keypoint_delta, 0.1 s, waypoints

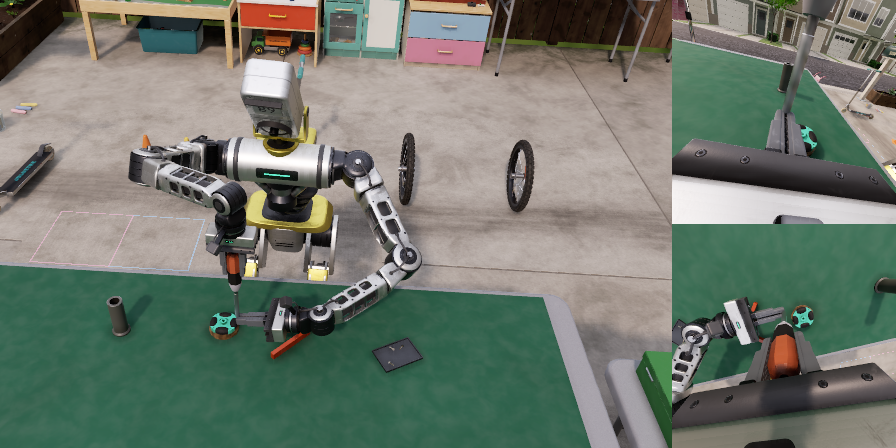R -194 1004 1077, 0 100 0, -100 0 9, 30. L -185 1175 1076, -98 15 12, 12 0 99, 2. Base. Camera 1286, 3 62 78, 100 -5 0

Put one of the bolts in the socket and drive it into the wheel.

R500503500472499504532500499 L500500500501498504499498496 B500500500
